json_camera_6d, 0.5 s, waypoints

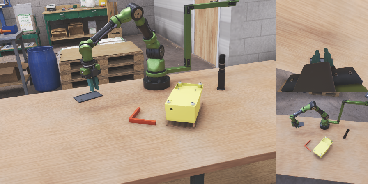R -231 -21 1406, 13 90 43, -73 38 -57, 18. Camera 604, -7 -92 -38
{"arm": {"position": [-0.231, -0.021, 1.406], "rotation": [0.672, 0.237, -0.701, -0.729, 0.375, -0.572], "gripper": 0.018}}

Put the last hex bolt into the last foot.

{"arm": {"position": [-0.320, 0.008, 1.510], "rotation": [0.871, 0.131, -0.474, -0.487, 0.371, -0.791], "gripper": 0.021}}
